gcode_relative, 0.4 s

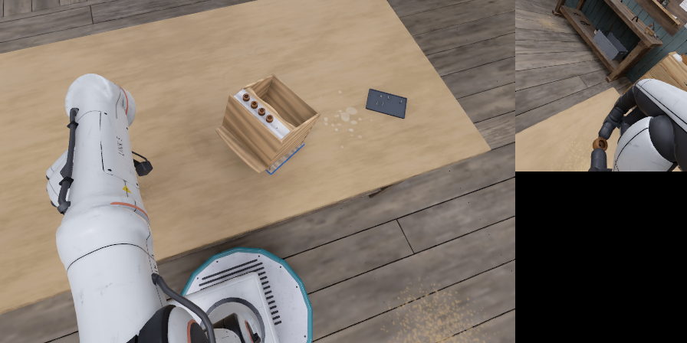R 444 190 208, -1 5 -100, -43 90 5, 6, tips 25 46 154, 26 84 156, 9 64 89, -15 61 79, -31 60 72. Base. Camera 196 -93 838, 32 -13 -94, -32 -95 3

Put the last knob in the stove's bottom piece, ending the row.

G91 G1 X20.7 Y-90.7 Z23.3 A0.0 B0.2 C-9.0 S0.0
